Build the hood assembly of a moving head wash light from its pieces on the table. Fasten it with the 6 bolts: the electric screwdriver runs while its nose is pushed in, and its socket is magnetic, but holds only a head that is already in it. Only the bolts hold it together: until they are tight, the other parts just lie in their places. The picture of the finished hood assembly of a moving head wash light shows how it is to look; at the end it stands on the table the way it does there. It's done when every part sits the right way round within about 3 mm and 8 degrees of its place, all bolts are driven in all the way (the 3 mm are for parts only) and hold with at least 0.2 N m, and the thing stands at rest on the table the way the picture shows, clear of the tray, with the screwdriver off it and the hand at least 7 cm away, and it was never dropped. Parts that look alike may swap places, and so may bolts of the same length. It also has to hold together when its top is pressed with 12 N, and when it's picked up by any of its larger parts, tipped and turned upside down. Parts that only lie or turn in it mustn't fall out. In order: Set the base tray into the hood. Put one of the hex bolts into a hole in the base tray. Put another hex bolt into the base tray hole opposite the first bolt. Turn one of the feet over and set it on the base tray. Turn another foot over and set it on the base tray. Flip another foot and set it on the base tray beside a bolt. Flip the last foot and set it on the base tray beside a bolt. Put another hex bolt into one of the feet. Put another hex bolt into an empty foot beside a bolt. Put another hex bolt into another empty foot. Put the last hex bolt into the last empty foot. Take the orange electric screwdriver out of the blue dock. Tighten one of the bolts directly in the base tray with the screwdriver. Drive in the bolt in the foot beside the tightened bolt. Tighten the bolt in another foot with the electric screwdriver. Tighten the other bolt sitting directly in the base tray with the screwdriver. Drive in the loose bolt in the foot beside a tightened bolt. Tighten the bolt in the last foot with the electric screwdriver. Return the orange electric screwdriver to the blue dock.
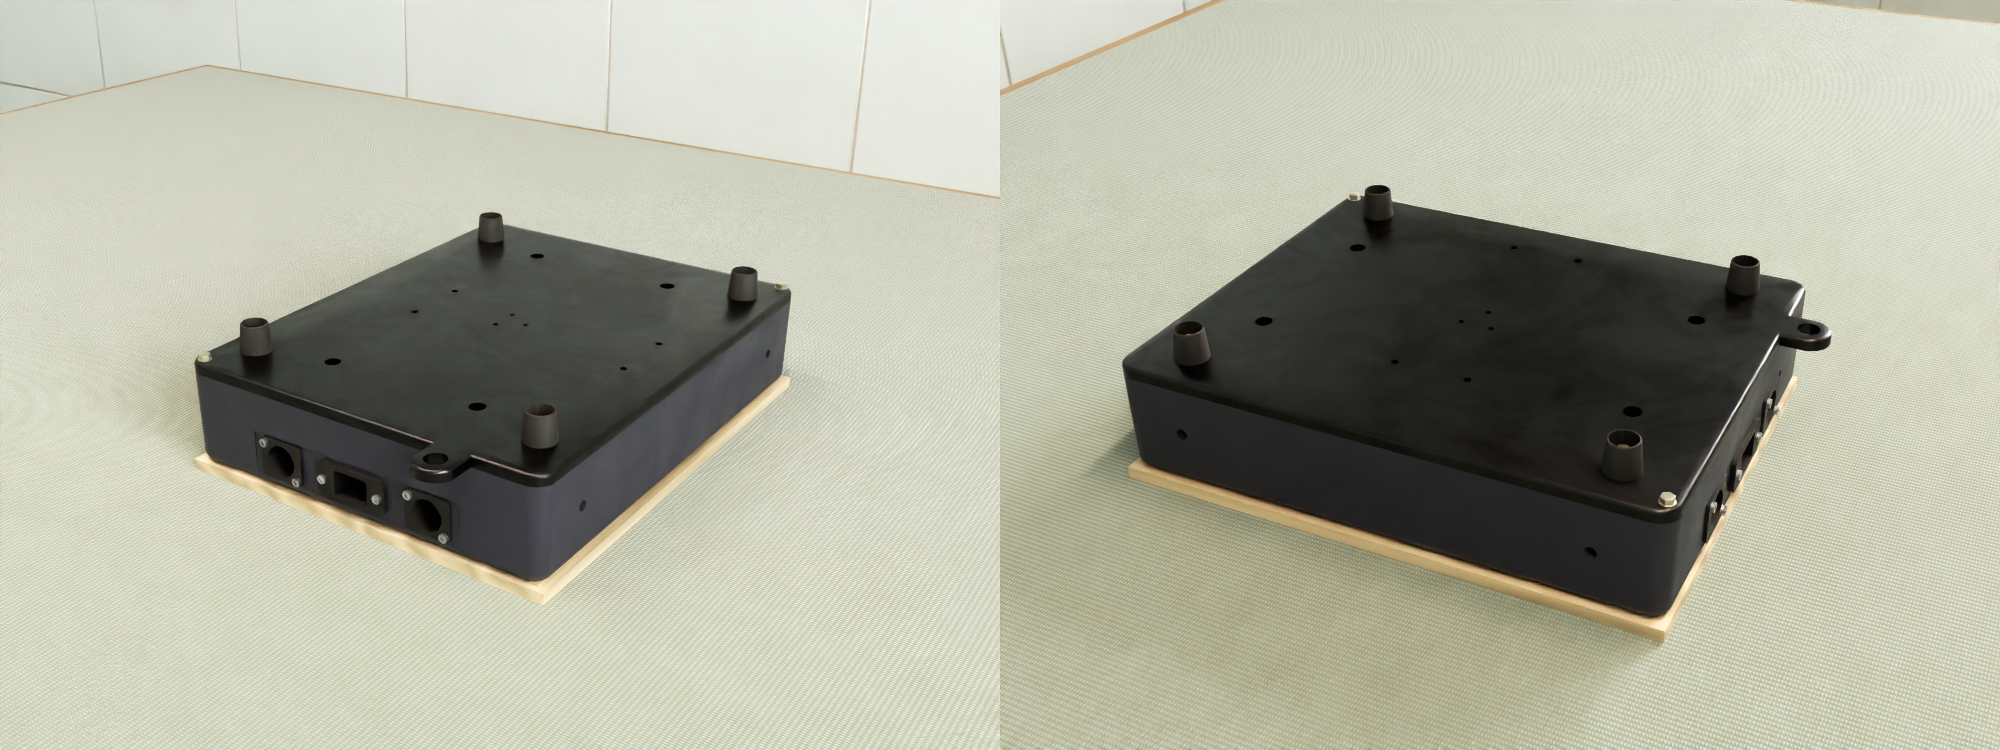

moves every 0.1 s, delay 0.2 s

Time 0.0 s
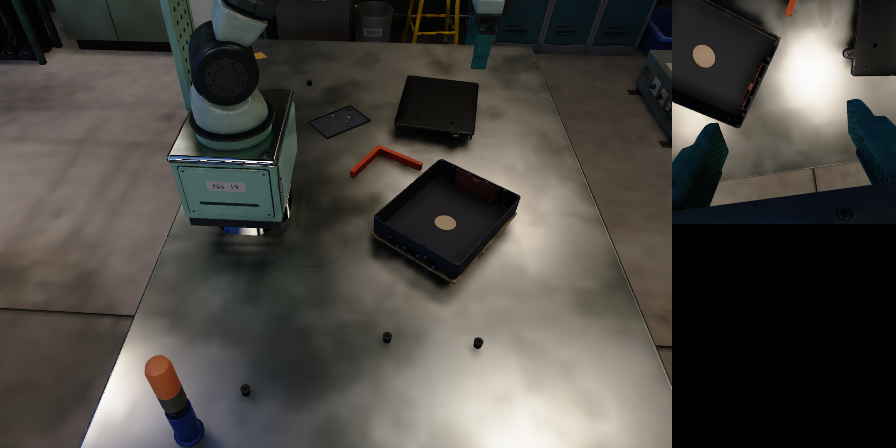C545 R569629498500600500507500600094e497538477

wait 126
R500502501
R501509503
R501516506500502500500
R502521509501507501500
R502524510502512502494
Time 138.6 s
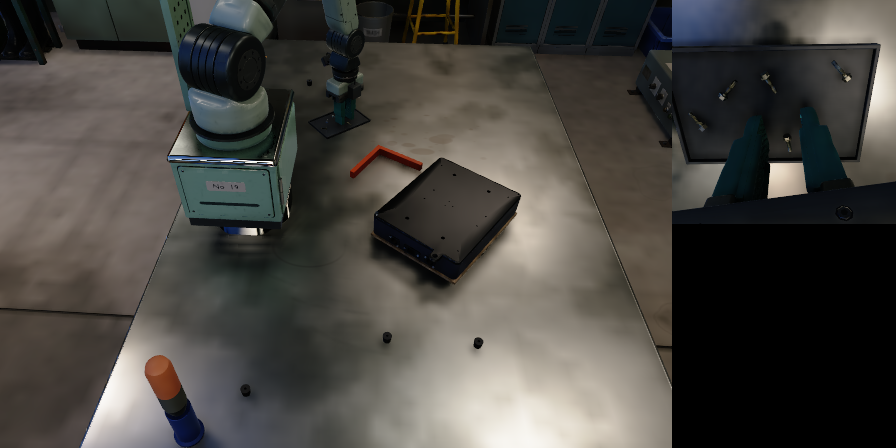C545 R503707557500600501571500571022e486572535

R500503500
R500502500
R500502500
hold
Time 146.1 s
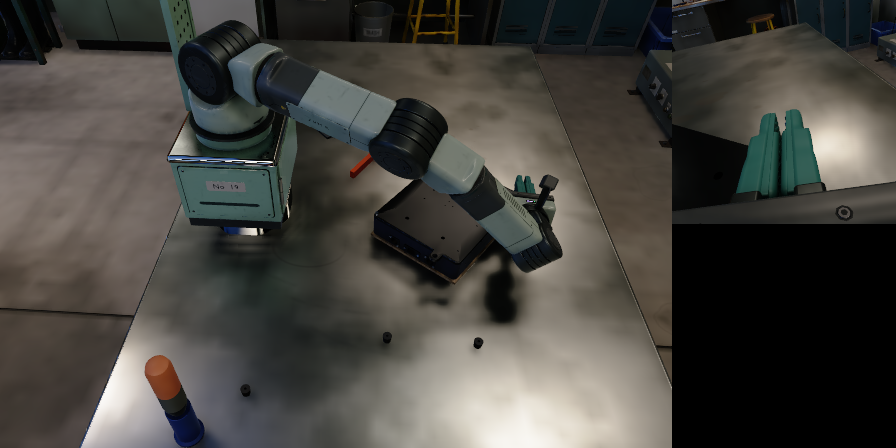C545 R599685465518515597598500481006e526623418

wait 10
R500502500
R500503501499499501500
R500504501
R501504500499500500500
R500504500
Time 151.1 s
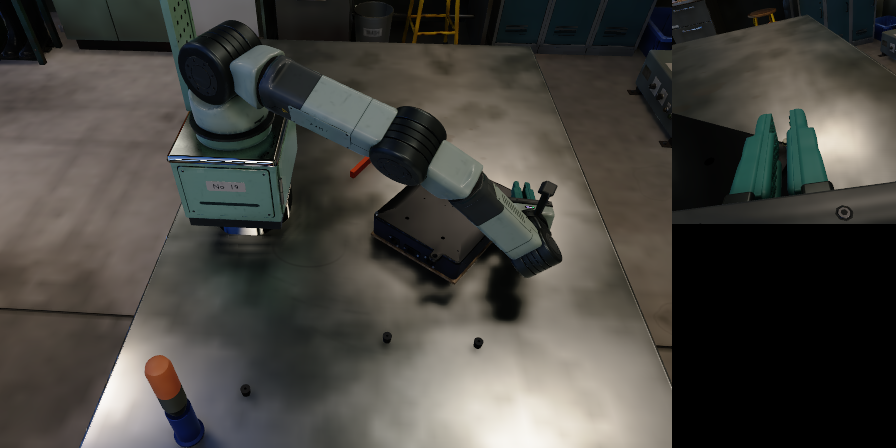C545 R599689465517516597599500483026e527628420

hold
hold
hold
hold
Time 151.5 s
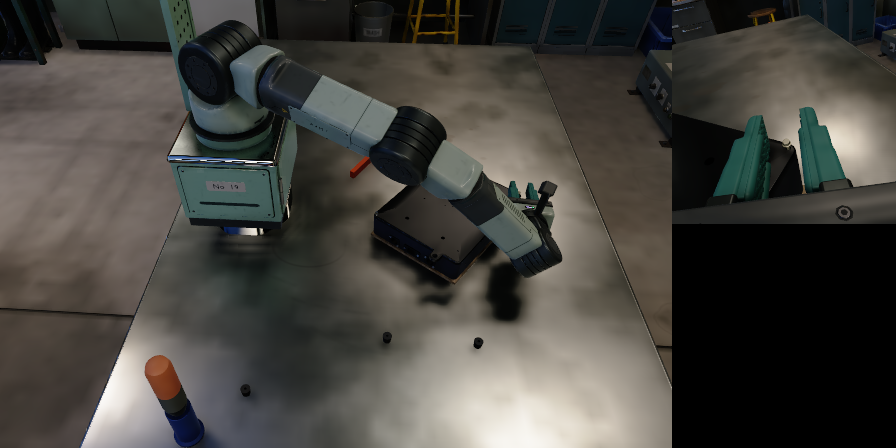C545 R599689465517516597599500483026e527628420

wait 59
R500497500
R500492501
R497485504e498482492
R492479510500499501500
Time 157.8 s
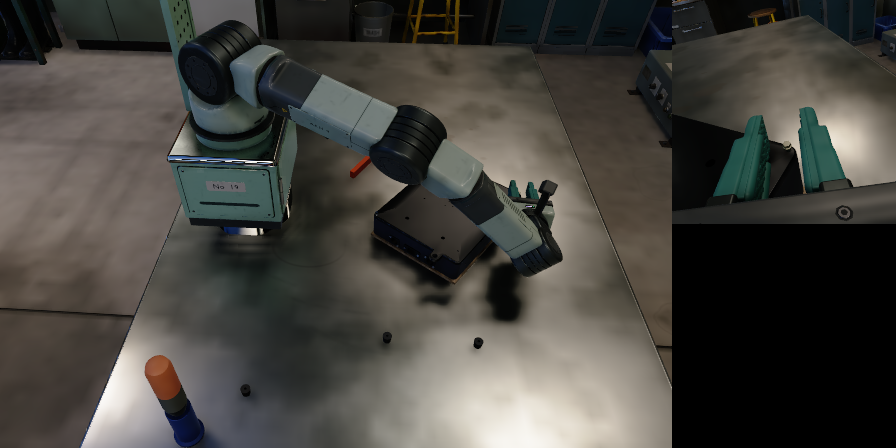C545 R599688465517516597599500483026e527626420

R484478519499497501504
R475485530498493500500
R468493538498490500500
R464500542498488501500
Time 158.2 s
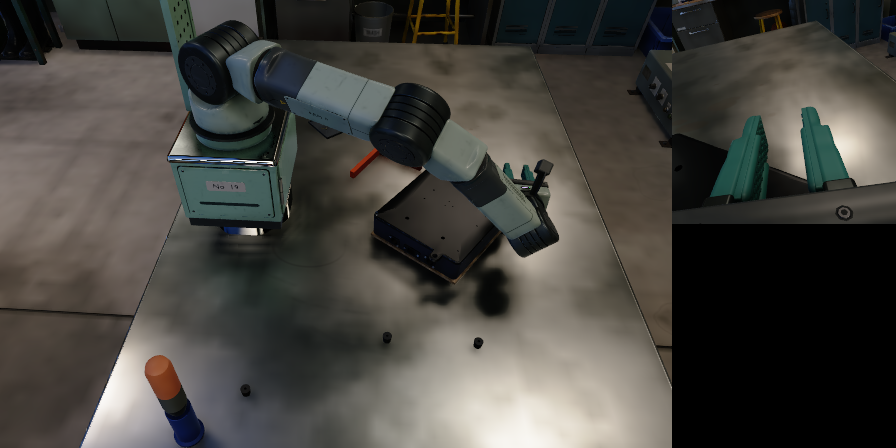C545 R592679474512517598599500488030e526612417

R465502541498488501500
R466503541498488500500
R466503541498488500500
R466502541498487500500
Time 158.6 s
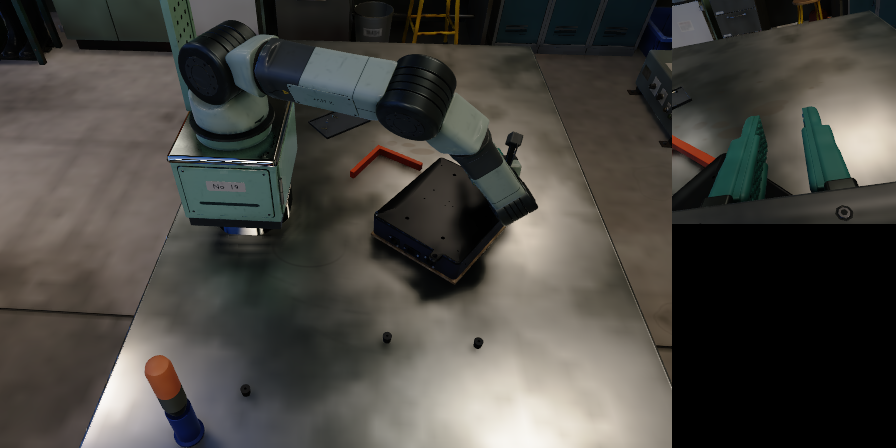C545 R578680490497520598600501503030e528606421

R467502539498488500500
R466502541498488500500
R466502540498488500500
R466502540498488499500
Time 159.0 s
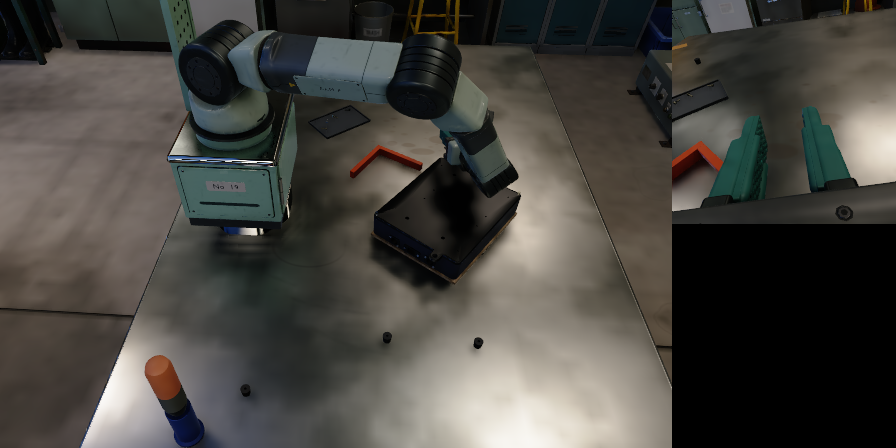C545 R561681510477523594597501524030e532602432

R465501540498488499500
R466500540497488499500
R466500540497488499500
R466501540498488499500
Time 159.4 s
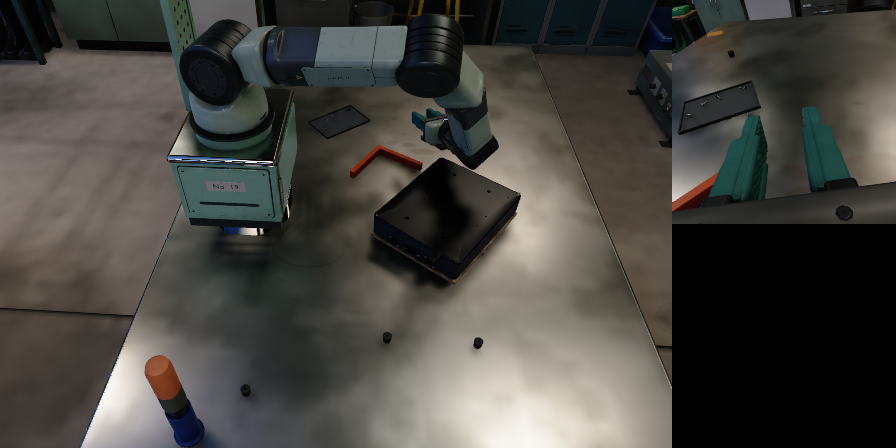C545 R548681526462526589592501539030e535600440

R467502540498488499500
R466502540498488499500
R467501538498488499500
R467500538499488499500
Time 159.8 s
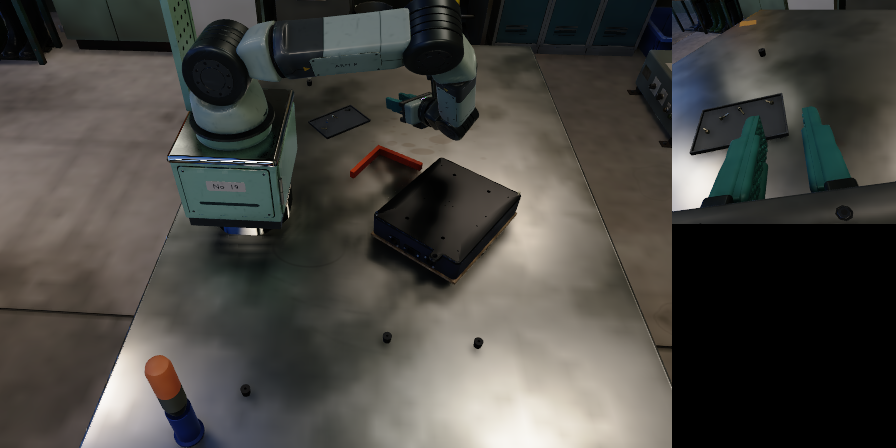C545 R533682544447530579583501555030e537598456

R467501539499489499500
R467503540498489498500
R467504540498488498500
R467504538499488498500
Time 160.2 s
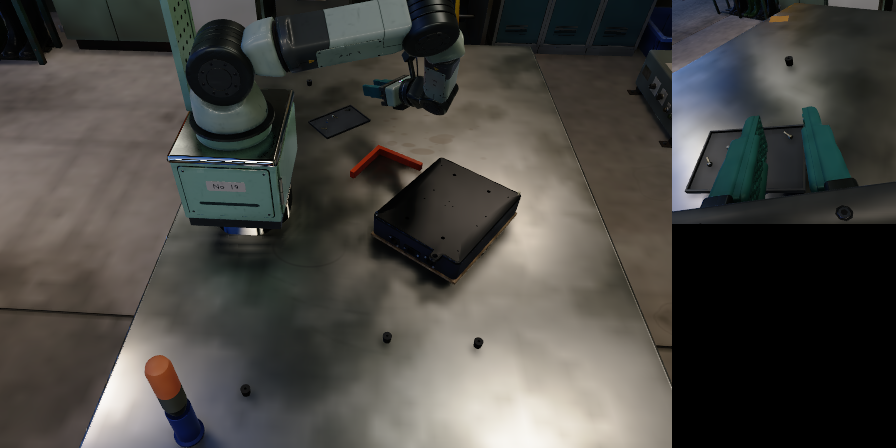C545 R518682561434532568572502569030e537599473

R468505537499489498500
R468507538499489498500
R468509538499488498500
R468509539499488498500
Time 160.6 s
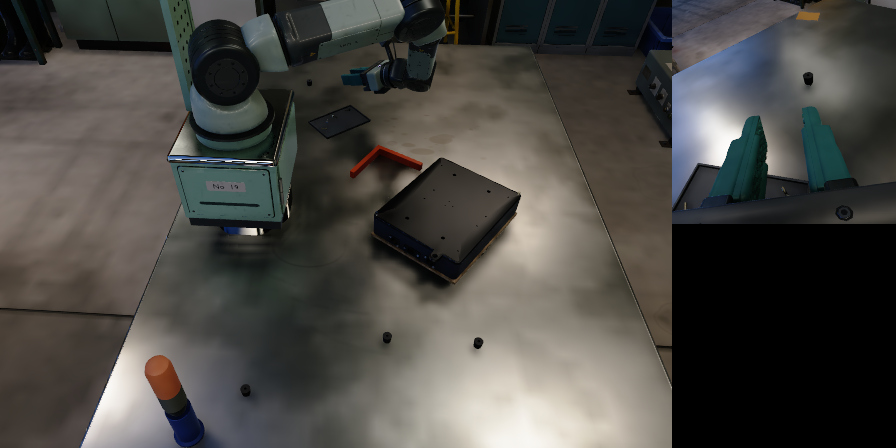C545 R502685580423536552556501583030e532603498

R469509540499489498500
R470511537500489498500
R470513535500490498500
R474516529500493498500
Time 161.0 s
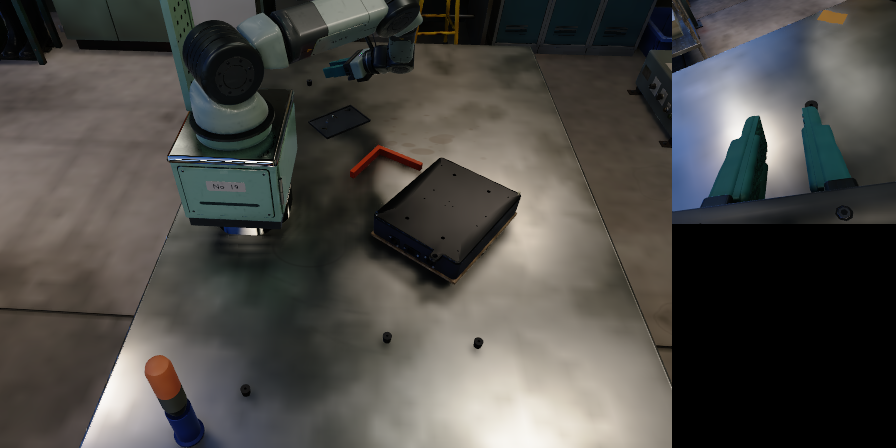C545 R488689598415539537540501592030e521611519

R478519522500495499500
R485520513
R491518507
R495513503
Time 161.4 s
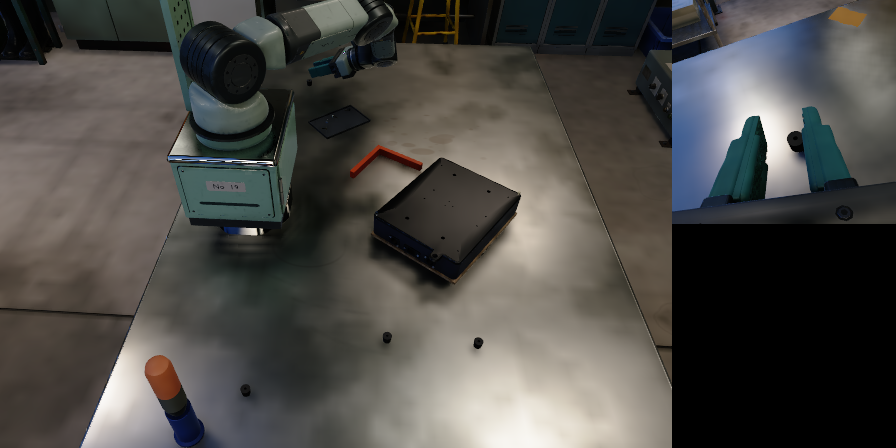C545 R478697607413541529532500595030e511622529

R498508500
R499503500
hold
hold
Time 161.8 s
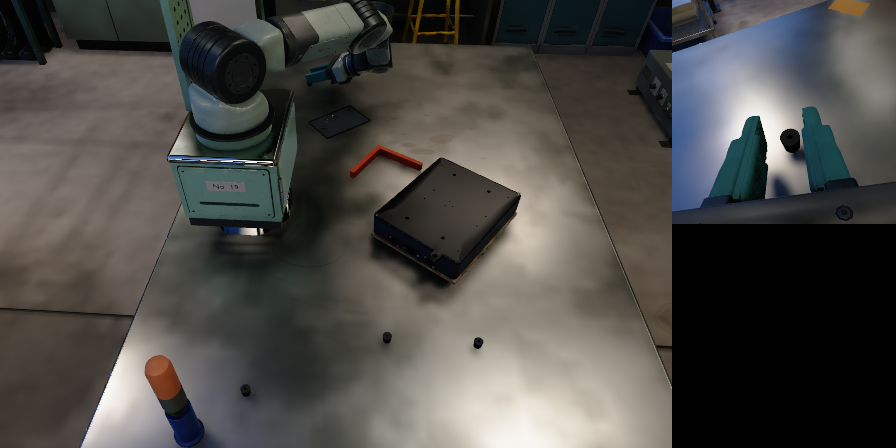C545 R477701608413540530532500595030e510626530

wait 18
R499503501
R497507502
R496509502
R498508502
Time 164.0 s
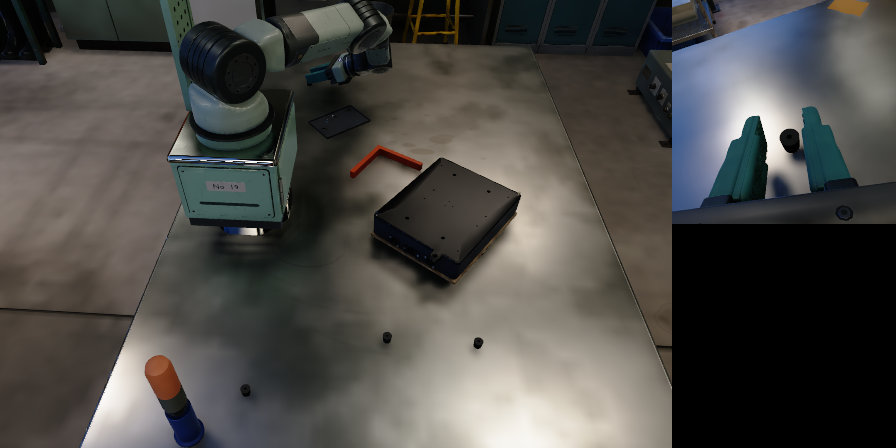C545 R476702608414541530533500595030e509627531

R499506501
R499505500500500499497
hold
hold
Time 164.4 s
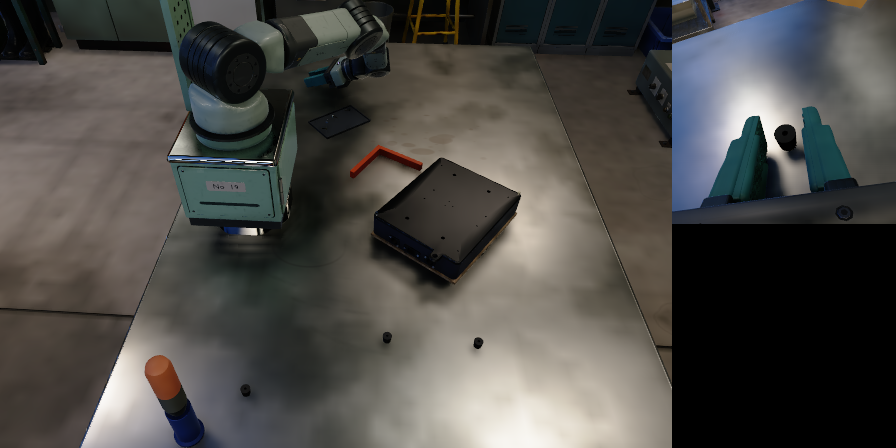C545 R475705609414541530533500595030e508630531

R501500501500500500497
hold
R500500500500500500497
hold
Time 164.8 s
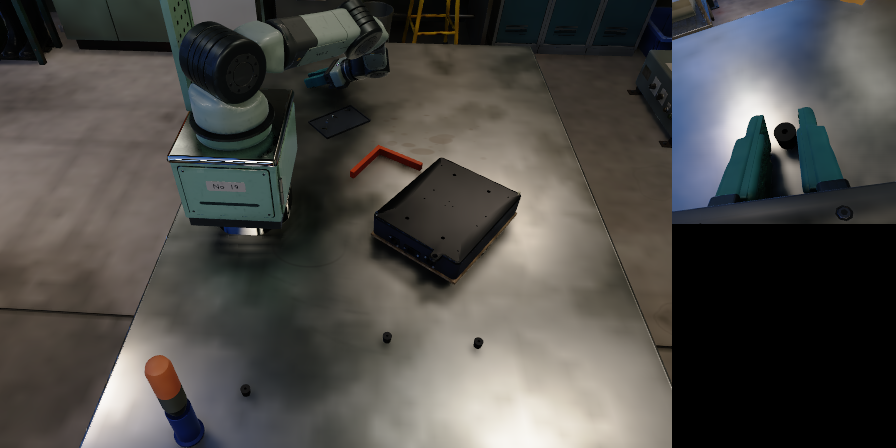C545 R475706609414541530533500595024e507630531

R500500500500500500497
hold
R500500500500500500497
hold
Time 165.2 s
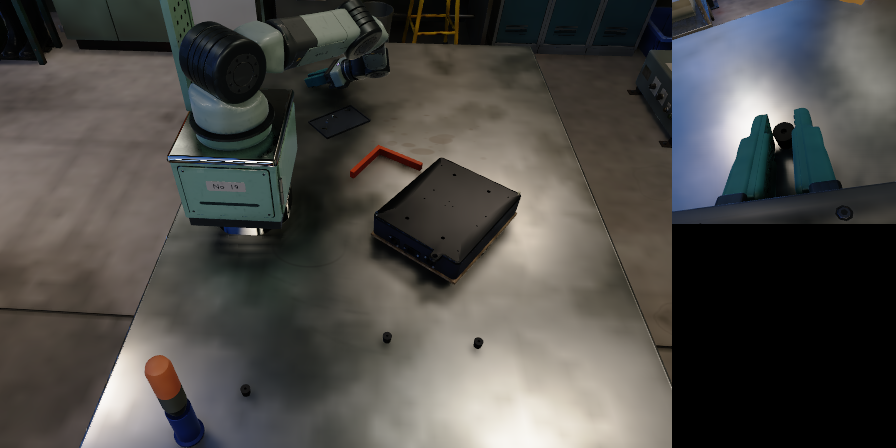C545 R475706609414541530533500595018e507630531

R500500500500500500497
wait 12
R500500500499500499500
R500498500497500492500
R499497500495500485500
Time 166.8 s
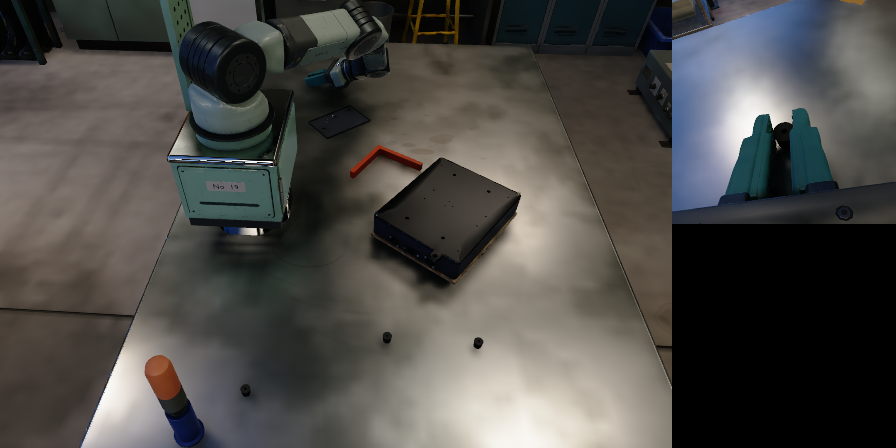C545 R475706609414541530533500595016e507630532

R499497500494500483500
R500499500494500482500
R500500500494500482500
R500500500494500482500
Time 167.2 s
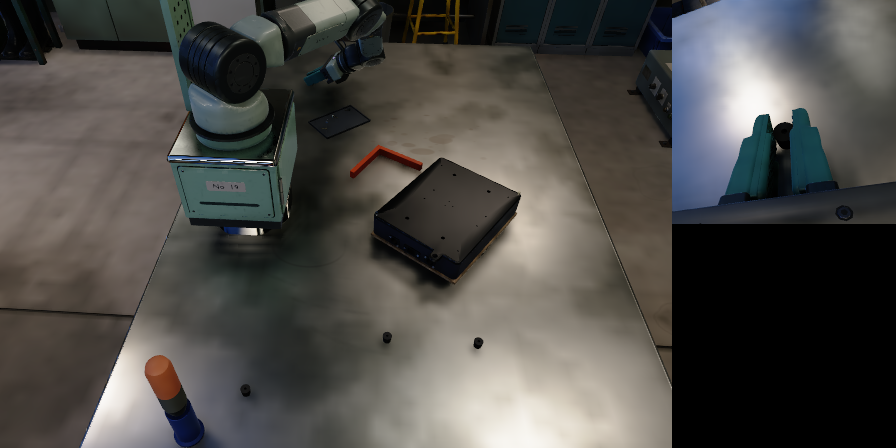C545 R475705609423558526533500595016e506618534

R500500500494500482500
R499500501494500482500
R499501501493500482500
R500501500493500482500
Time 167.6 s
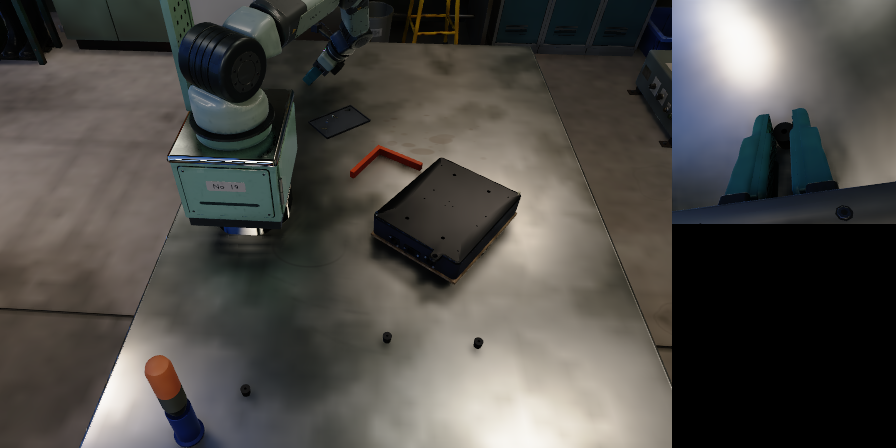C545 R475705609441578520533500594016e498603539

R500501500494500482500
R500501500494499482500
R500501500494499482500
R499501501494500482500
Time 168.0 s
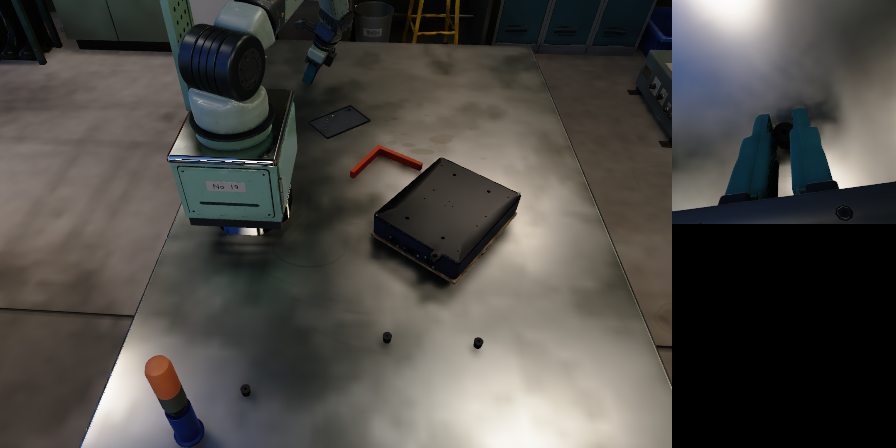C545 R475706609465593512533500594016e483594546

R499502501494501482500
R500503500494500484500
R499504500497500490500
R498504501499500496500
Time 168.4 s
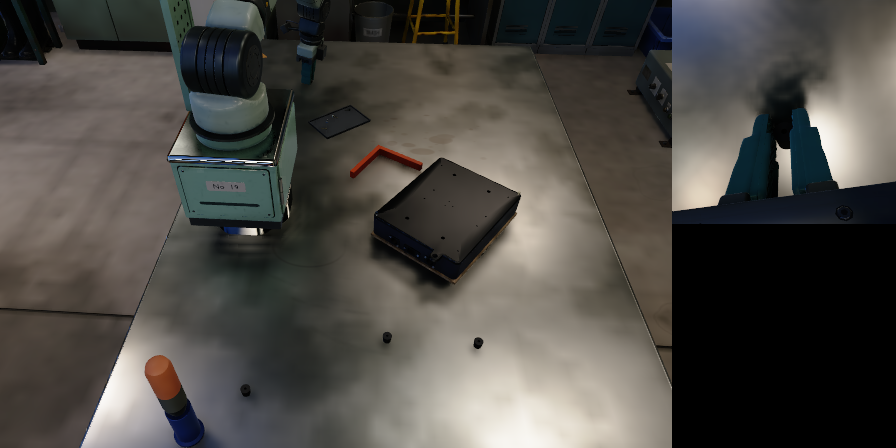C545 R475706609491600503533500594016e465591551

R498504500
R498505500500500500510
hold
hold
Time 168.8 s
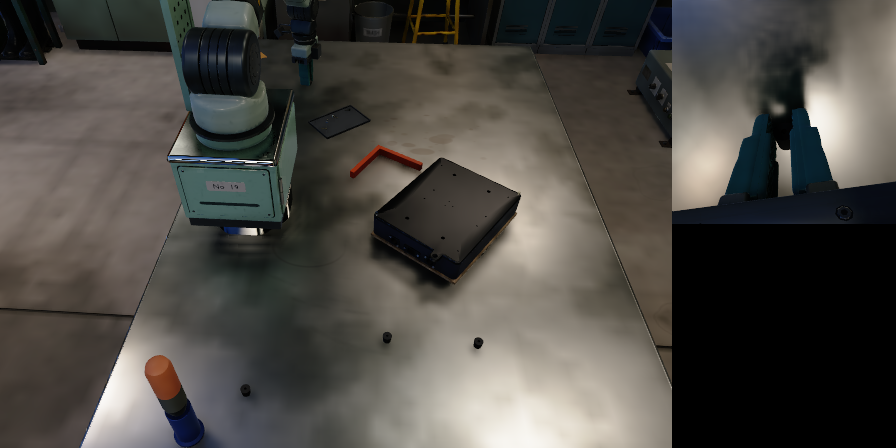C545 R474708610500600500533500594016e458593553

hold
hold
hold
hold
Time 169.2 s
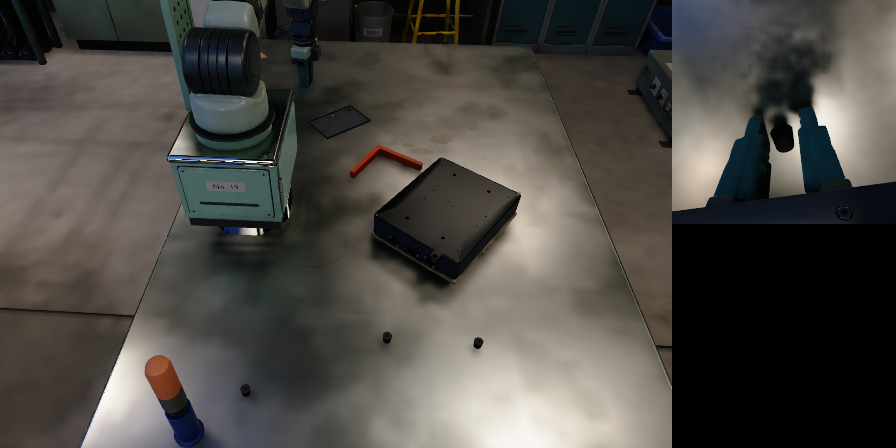C545 R474709609500600500533500594026e458594553

hold
hold
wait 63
R500499500501500504500
R499498500504500512500
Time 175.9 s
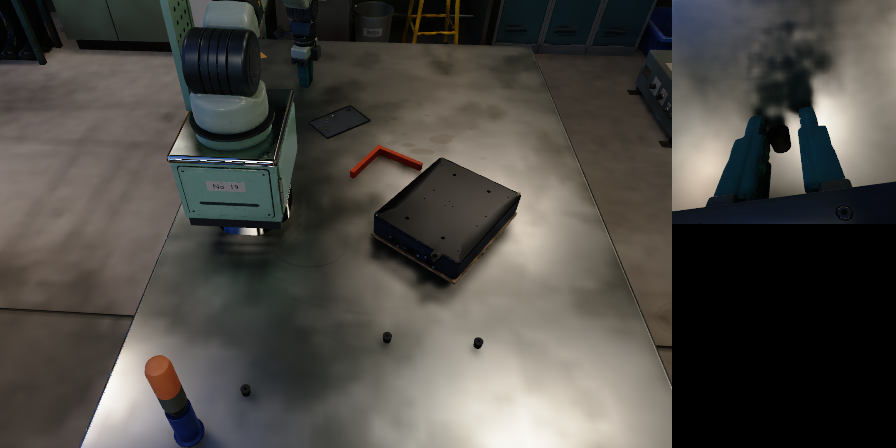C545 R474709609500600500533500594026e458594553

R500498500506500516500
R500498500506500518500
R500497500506500518500
R501497499506500518500
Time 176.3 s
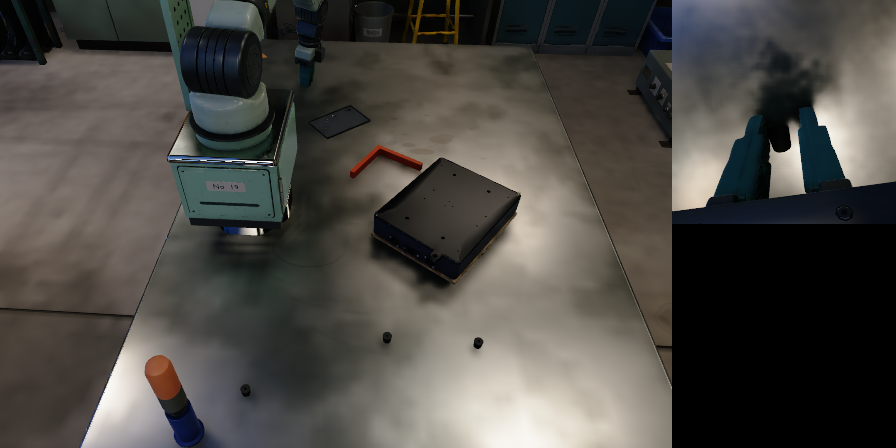C545 R474708609482598506533500595026e473593549

R500498499506500518500
R501499499506500518500
R501499499506500518500
R501498500506500518500
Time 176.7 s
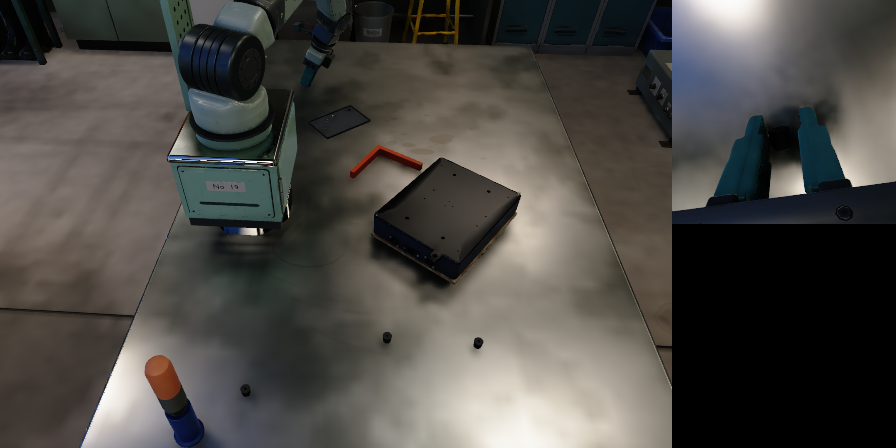C545 R474707609460591514533500594026e486596545

R501498500506500518500
R501499499506500518500
R501499499506500518500
R501499499506500518500
